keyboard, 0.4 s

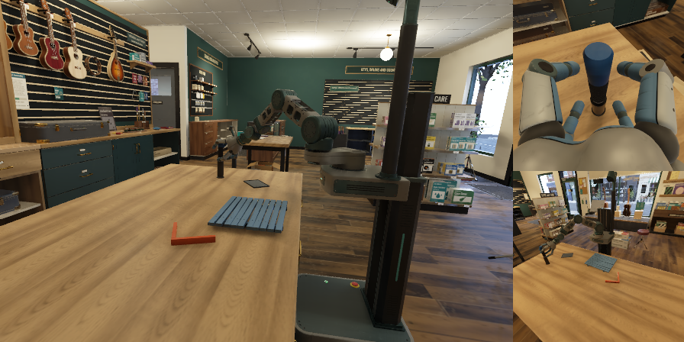R -202 242 1611, -71 50 49, 69 61 38, 90, tips 0 -55 157, 54 0 158, 0 54 158, -54 0 158. Base. Camera 398, 1 21 98, 100 -4 0

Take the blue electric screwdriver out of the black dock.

> a2 f6 w2
